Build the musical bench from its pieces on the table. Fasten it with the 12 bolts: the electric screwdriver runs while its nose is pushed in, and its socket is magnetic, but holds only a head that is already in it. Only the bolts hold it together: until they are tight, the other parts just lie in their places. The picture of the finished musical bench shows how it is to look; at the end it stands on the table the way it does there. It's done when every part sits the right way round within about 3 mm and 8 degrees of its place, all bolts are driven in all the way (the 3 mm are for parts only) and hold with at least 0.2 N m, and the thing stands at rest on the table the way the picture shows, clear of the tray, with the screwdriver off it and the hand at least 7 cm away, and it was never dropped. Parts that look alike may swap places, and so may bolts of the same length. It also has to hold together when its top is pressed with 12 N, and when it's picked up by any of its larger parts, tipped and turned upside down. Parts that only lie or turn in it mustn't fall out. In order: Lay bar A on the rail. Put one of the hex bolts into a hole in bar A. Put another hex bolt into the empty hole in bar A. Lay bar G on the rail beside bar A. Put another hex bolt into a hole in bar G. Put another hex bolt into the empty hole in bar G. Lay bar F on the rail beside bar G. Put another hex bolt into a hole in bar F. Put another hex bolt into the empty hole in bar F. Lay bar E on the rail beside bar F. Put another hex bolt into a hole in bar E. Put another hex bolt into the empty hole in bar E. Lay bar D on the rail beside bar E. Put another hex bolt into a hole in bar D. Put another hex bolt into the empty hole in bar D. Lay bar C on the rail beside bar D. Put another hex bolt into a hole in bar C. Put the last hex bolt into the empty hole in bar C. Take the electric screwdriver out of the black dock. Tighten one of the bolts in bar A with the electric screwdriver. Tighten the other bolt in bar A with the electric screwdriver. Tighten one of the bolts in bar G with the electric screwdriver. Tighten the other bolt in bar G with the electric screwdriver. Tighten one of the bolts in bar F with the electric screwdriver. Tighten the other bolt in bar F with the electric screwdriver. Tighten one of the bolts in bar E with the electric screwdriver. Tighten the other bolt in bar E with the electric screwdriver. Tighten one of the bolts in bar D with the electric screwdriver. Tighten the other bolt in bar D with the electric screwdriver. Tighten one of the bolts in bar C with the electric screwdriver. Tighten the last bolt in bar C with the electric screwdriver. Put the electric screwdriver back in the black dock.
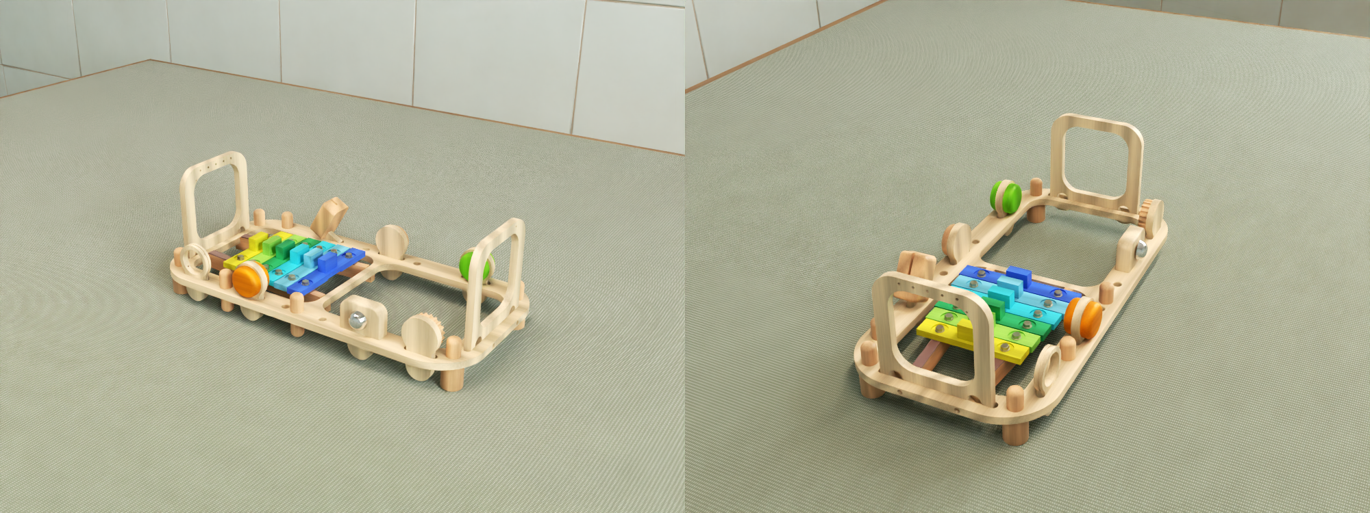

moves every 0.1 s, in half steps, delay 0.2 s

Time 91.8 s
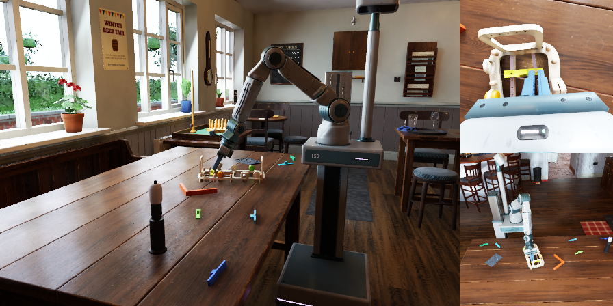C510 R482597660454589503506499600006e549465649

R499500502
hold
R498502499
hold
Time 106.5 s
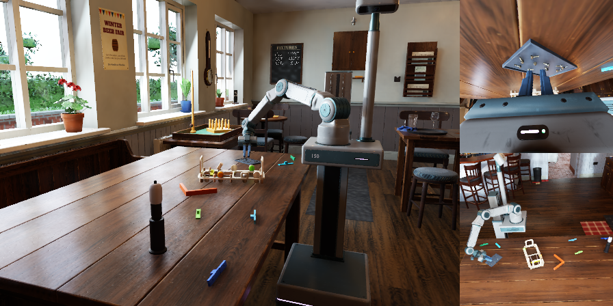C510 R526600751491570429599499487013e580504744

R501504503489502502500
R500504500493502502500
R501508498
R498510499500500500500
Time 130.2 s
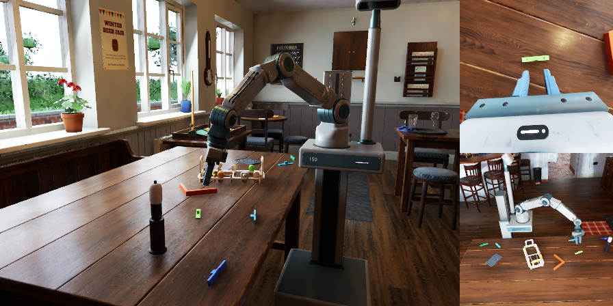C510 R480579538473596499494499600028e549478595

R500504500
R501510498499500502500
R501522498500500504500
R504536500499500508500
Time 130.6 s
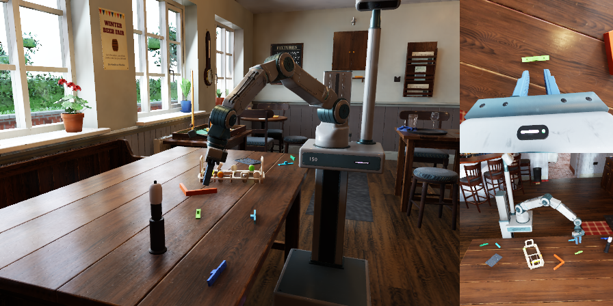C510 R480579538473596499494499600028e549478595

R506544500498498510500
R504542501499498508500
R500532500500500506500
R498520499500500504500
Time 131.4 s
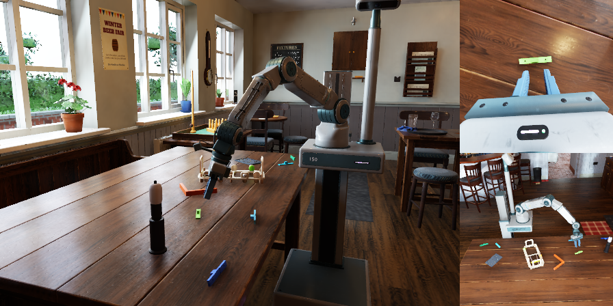C510 R481591538465594498493499600028e550482590

hold
hold
hold
hold
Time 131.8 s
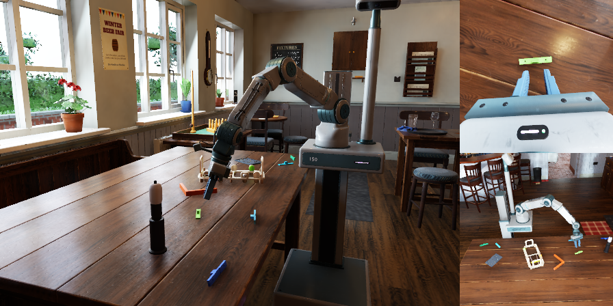C510 R481591538465594498493499600028e550482590

hold
hold
hold
hold
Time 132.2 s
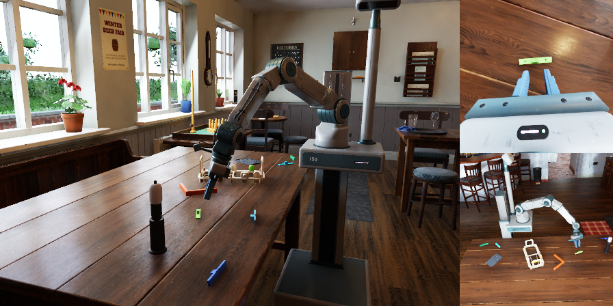C510 R481591538465594498493499600028e550482590

hold
hold
hold
hold
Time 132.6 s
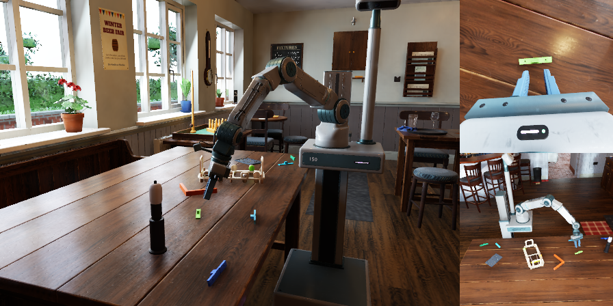C510 R481591538465594498493499600028e550482590

hold
hold
hold
hold
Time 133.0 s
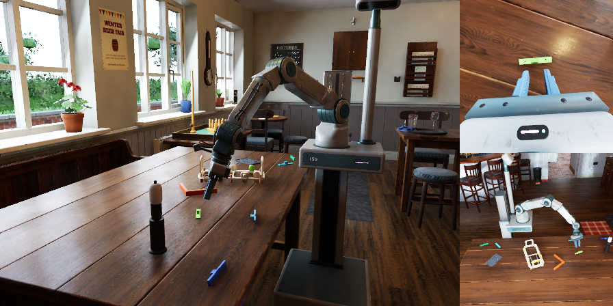C510 R481591538465594498493499600028e550482590

hold
hold
hold
hold
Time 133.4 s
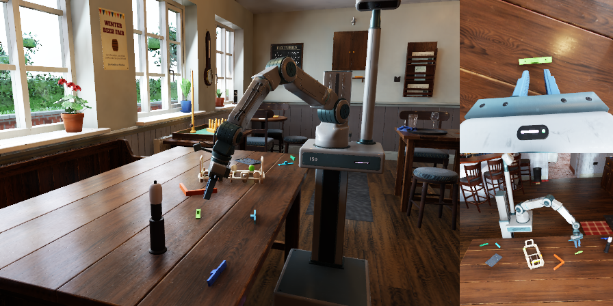C510 R481591538465594498493499600028e550482590

hold
hold
hold
hold
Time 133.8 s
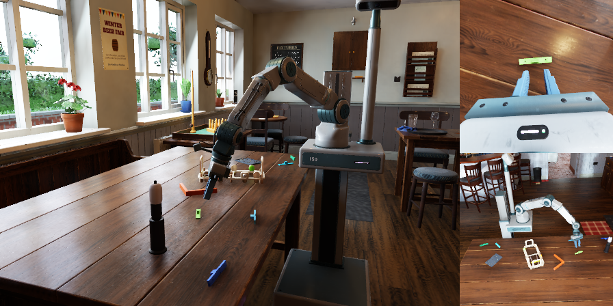C510 R481591538465594498493499600028e550482590

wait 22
R496504500
R489510500
R481522499
R474534496
R474540496500502500500
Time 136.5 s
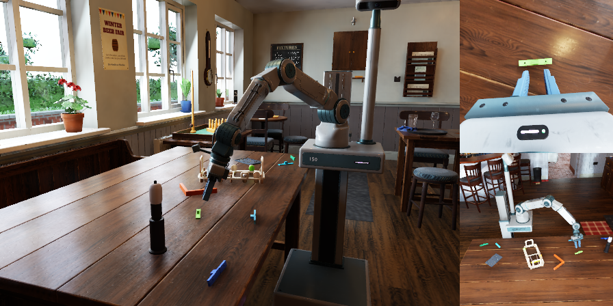C510 R479594538465594498493499600028e548485590

R479538498
R489530500
R496520500
R498512499
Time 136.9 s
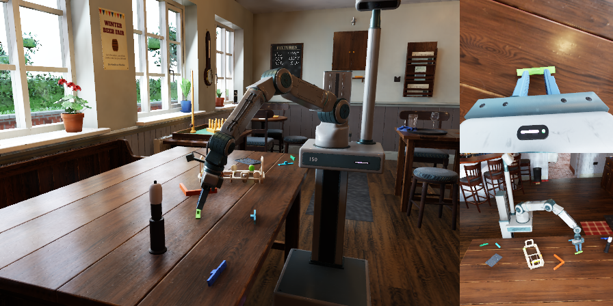C510 R474601538465594499494499600028e546492589

R498508499
R498506499
R501506498
hold
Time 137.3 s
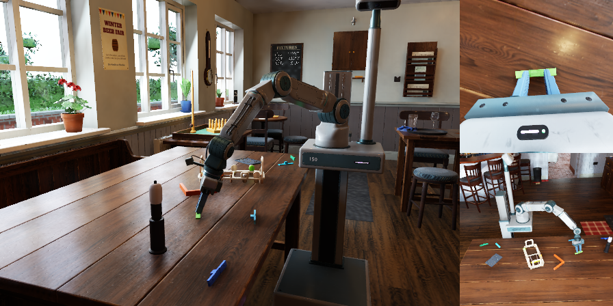C510 R474604538465594499494499600028e545495588

R503504499
R500504500500500500496
R500502500
hold
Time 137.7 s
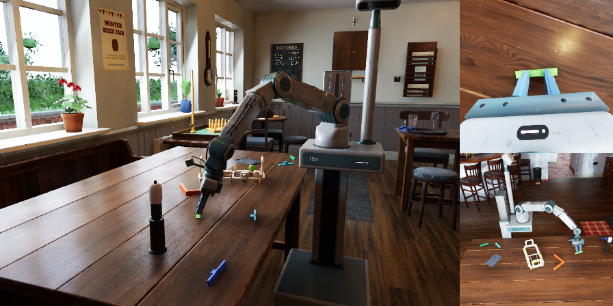C510 R474605537465594499494499600028e545495588

R500498500500500500496
hold
R500500500500500500496
hold
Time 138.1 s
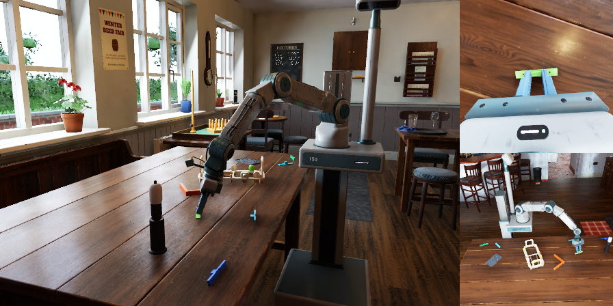C510 R474605537465594499494499600020e545496588

R500500500500500500496
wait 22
R500498500
R501484503
R503466508
R506446530
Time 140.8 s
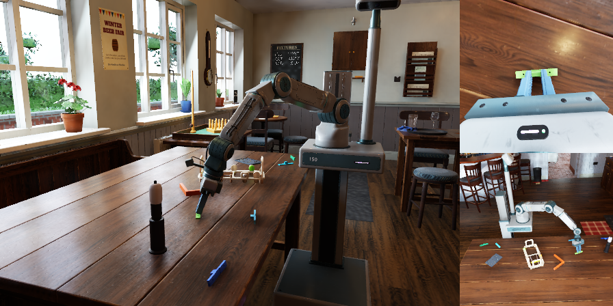C510 R474604537465594499494499600017e545495588

R509436555500502500500
R510440579
R511452594500502500500
R513462606500504500500
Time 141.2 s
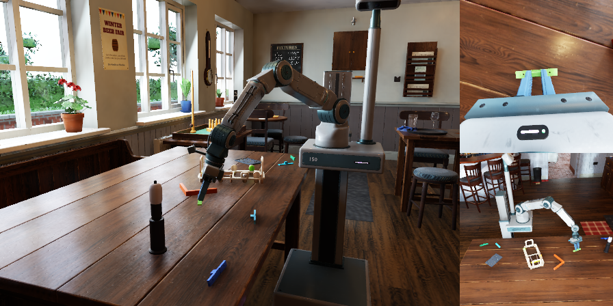C510 R476591548464593499495500600017e547480595

R515468611
R515474611501504498500
R515478606
R515482605501504498500
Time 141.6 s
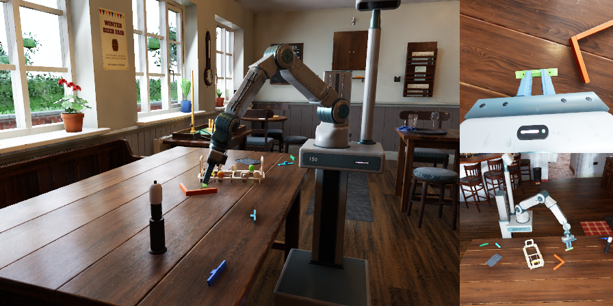C510 R478585568464593499497500600017e549469604

R516484603
R511486605500504500500
R508488608500504500500
R508488608500504500500
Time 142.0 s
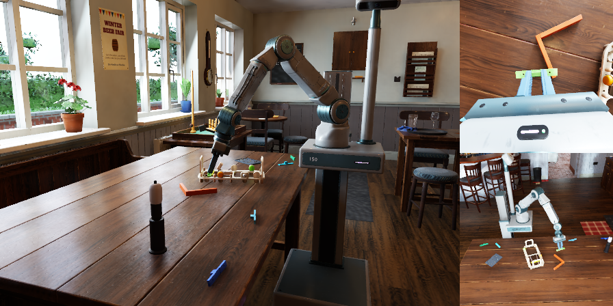C510 R482581593465594500500500600017e553457620

R512488608501504498500
R513492606
R512498608502504501500
R511504609
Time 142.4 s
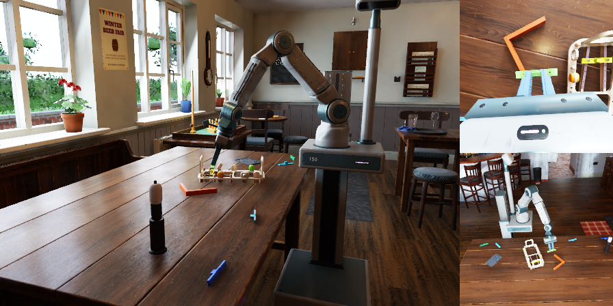C510 R484578616465594501502500600017e555452633

R511506611500504500500
R512514608
R511520594
R510528575
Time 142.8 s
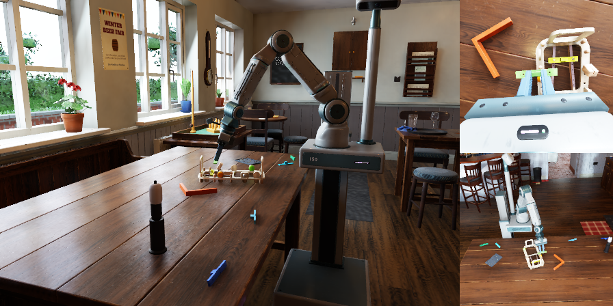C510 R486579637465594502505500600017e556451643

R506528556500502500500
R500524532
R499520513
R499510502
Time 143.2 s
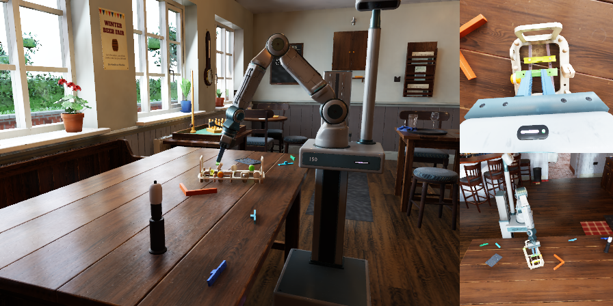C510 R488585651465594502505500600017e554453653

hold
hold
hold
hold
hold
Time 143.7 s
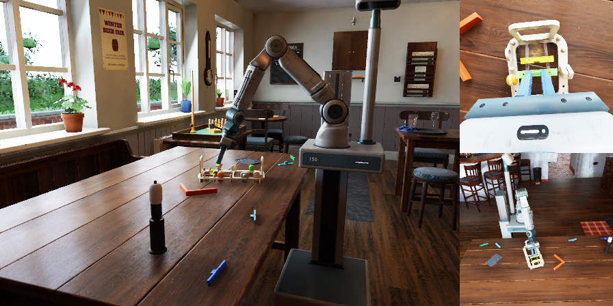C510 R487587652465594502505500600017e552454653

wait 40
R502496501
R507484498
R514466497
R522442500
R525426501
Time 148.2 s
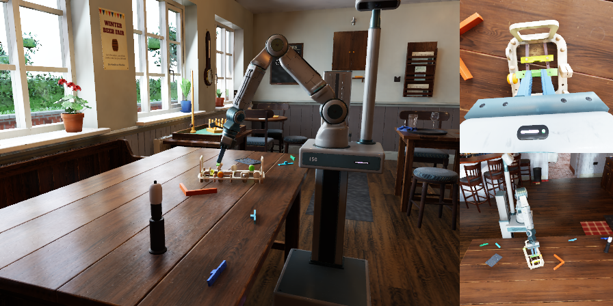C510 R489583652465594502506500600017e555452654

R526430499e563458516
R525446497
R515472495
R507492498
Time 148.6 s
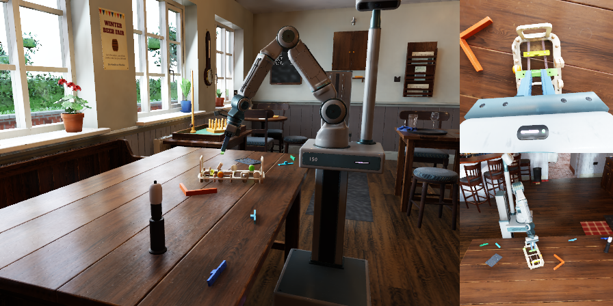C510 R494569652465593502506500600017e568443657

hold
hold
hold
R500500500
hold
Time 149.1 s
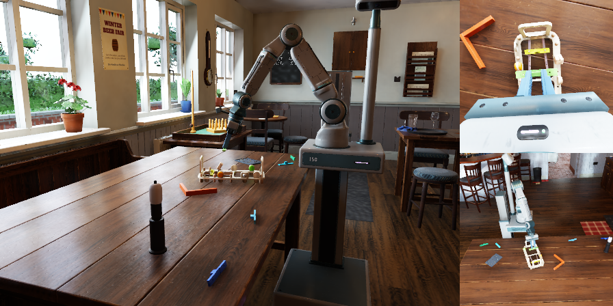C510 R495568651465594502505500600017e569442657

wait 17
R500502500
R493514502
R484530502
R473552504
R466568504
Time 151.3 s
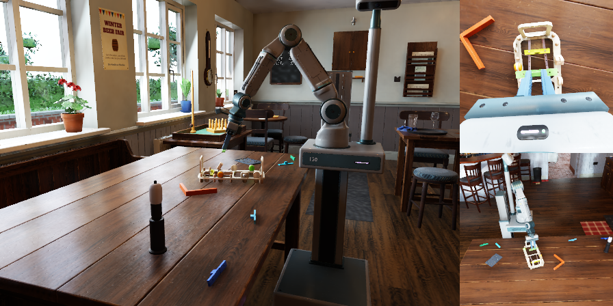C510 R494572652465594502506500600017e566444657

R469568503
R480558503
R490540503
R495524502
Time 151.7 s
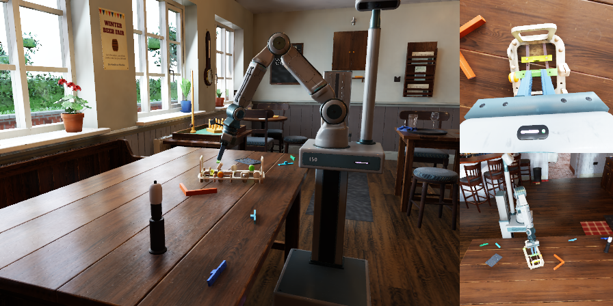C510 R488584652465594502505500600017e556451655

R497510501
hold
hold
hold
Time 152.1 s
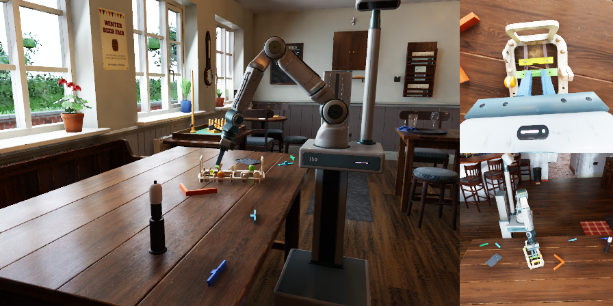C510 R487589653465594502506500600017e551456653

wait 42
R502496501
R504486500
R511472498
R518452498
R522438500
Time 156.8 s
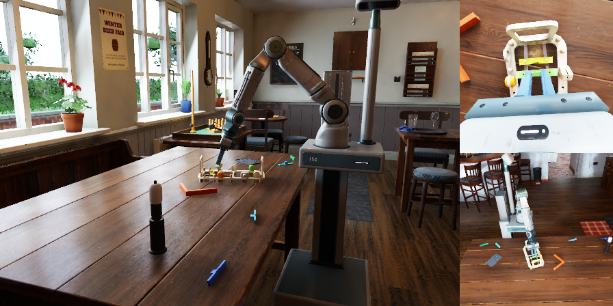C510 R487587653465594502505500600017e553453654

R523434500
R523440500
R522450500
R517464500
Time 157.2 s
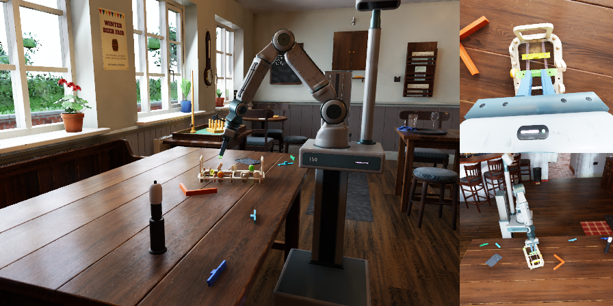C510 R491576653465593502506500600017e562447657

R511486500
R504502500
hold
hold
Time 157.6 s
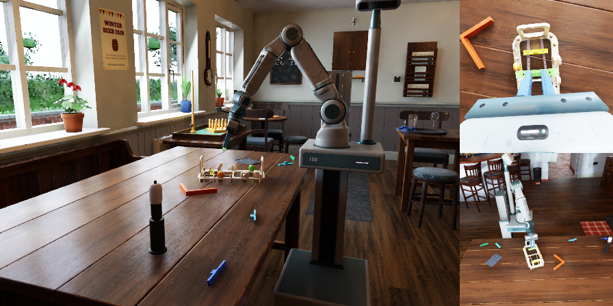C510 R495568653465594502506500600017e569442659

hold
R500500500
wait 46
R497506501
R491520501
R480540501
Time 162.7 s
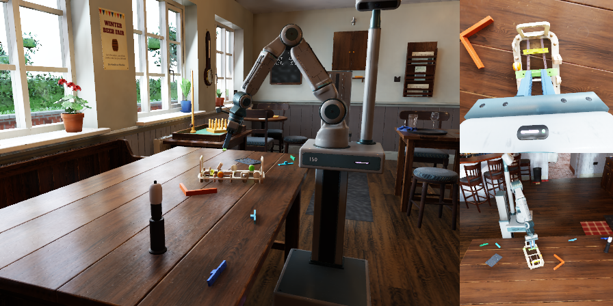C510 R495569653465594502505500600017e569442659

R472560500
R470570499
R476566501
R484554502
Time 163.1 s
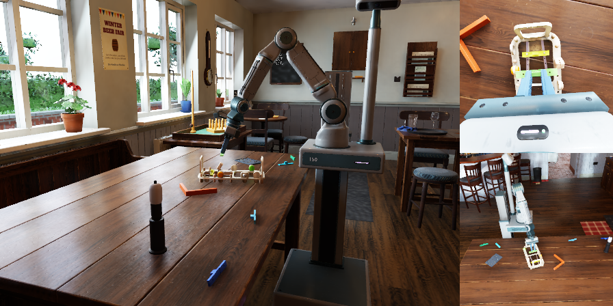C510 R491578653465594502505500600017e558450657

R490536503
R494520500
hold
R500500500
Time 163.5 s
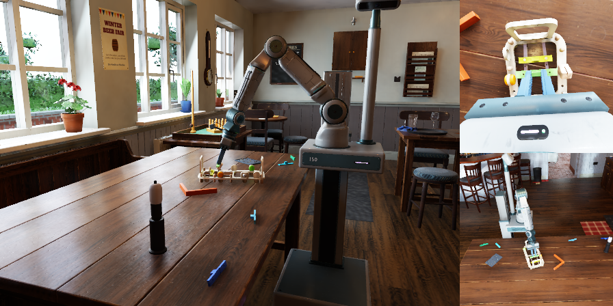C510 R487589653465594502505500600017e551456653

hold
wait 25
R500502500
R498508499
R496514499
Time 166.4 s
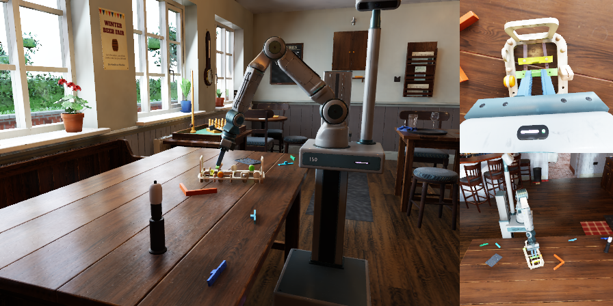C510 R487589653465594502506500600017e551456653

R496522499
R497524501
R496522500
R496516500
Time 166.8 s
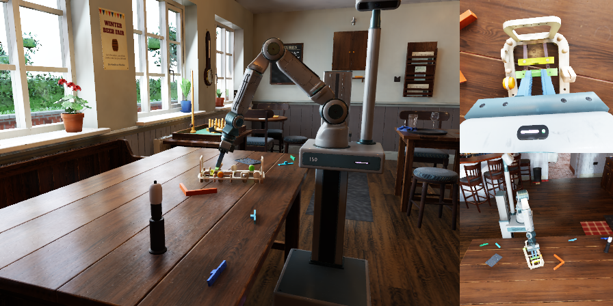C510 R487593653465594502506500600017e548459651

R496510500
R496506500
R496506500
R496506500
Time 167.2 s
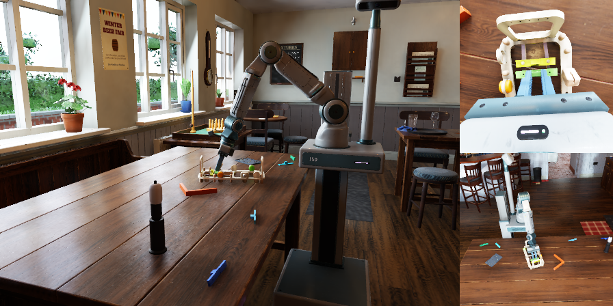C510 R486596653465594502506500600017e546461650

R496506499
R498506499
R498506499
hold
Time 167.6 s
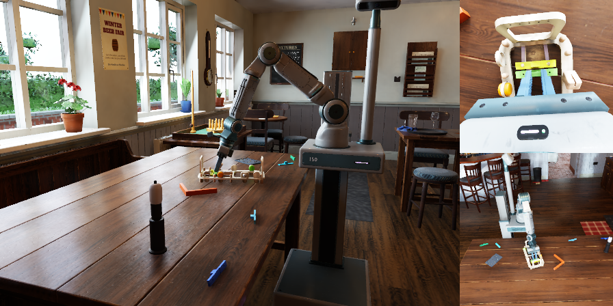C510 R485597653465594502505500600017e545462650

hold
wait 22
R498502499500500500515
R498502499500500500511
hold
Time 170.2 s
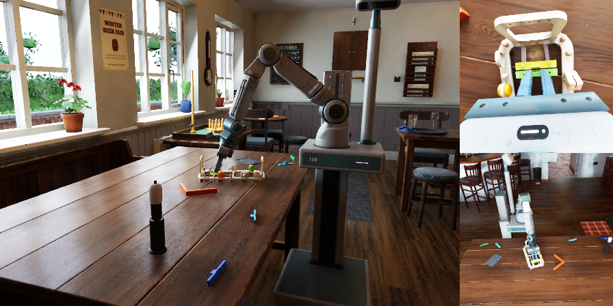C510 R485598653465594502506500600017e544462650

hold
hold
R500490500
R502474501500502500500
R511454511500516500500
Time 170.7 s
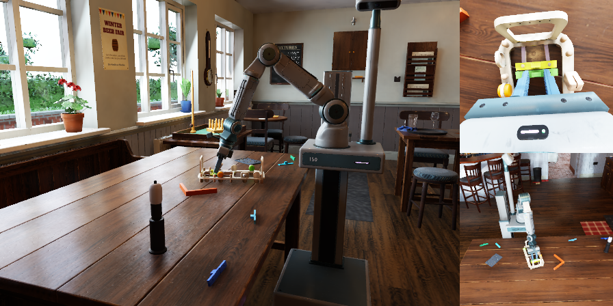C510 R484598653465594502506500600028e544462650

R522438528501538498500
R529440548500554496500
R529456563498560495496
R528472571497564492500e519482501
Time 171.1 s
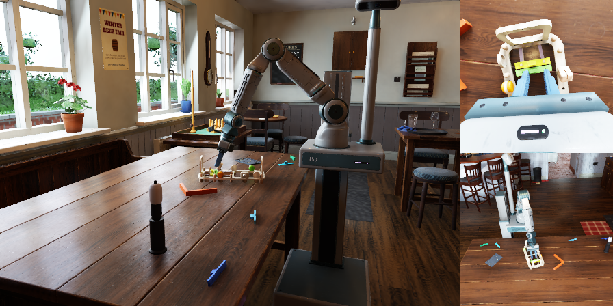C510 R487589655466594507519499598028e550456650

R523482567495564492500
R519488561495562492500
R519494563493562491496
R516496560490562492500
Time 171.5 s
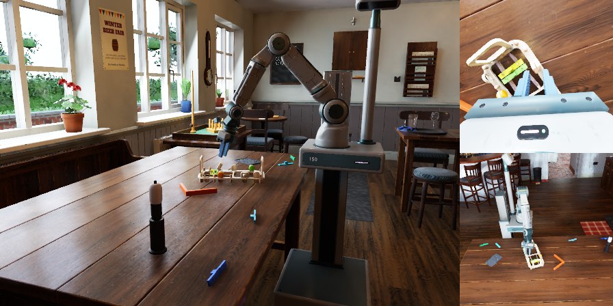C510 R493582669476595518560500580024e555451651

R513494554488562491500
R513494550488562493500
R513496550487562495496
R512498552486562497500
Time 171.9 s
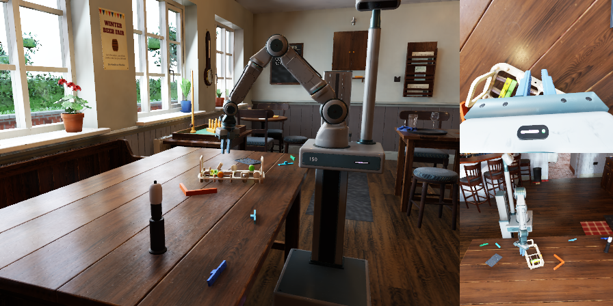C510 R497580683493598518592500539020e554453658

R511498554485562499500
R511498554487562501500
R511498556487562501500
R511498556486562503500
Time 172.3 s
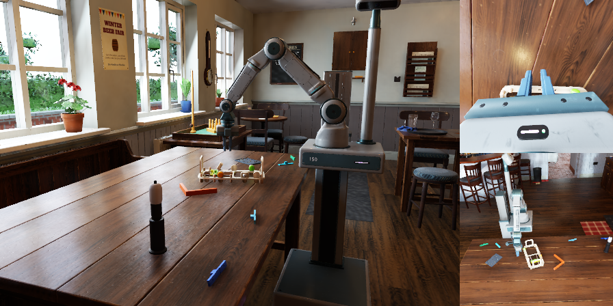C510 R499580693501600509600500494016e554456666

R513500556485562505503
R513500556486560508500
R513502554488560508495
R513502554490562509500
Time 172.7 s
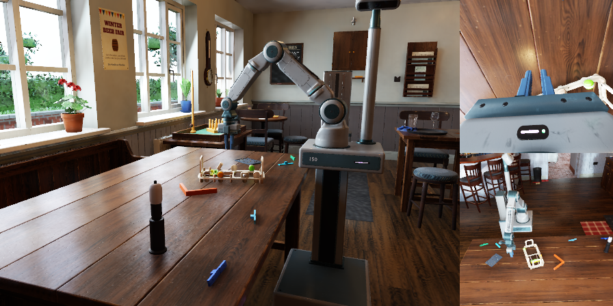C510 R501579704501600499589499455019e555457672

R512500558492562510500
R513500561491562512500
R515502561493562512500
R517504562495562513500
